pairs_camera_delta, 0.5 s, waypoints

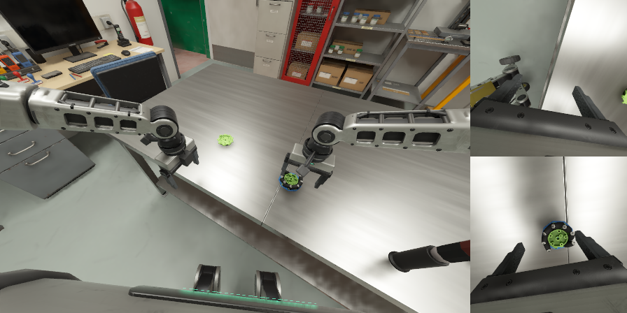R 214 70 519, 0 64 77, -90 -33 28, 100. L -167 54 527, 0 64 77, 48 -67 56, 100. Base. Head 5 50. Camera 509, 0 -64 -77

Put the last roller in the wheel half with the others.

R: position x=+3 y=-3 z=+7 rotation rx=+0.1 ry=+28.9 rz=+34.5 grip=-1 | L: rotation rx=+0.0 ry=-0.1 rz=-0.1 grip=+1 | base forward=+0 left=+0 turn_left=+0.0 | head pan=+0.0 tilt=-0.7
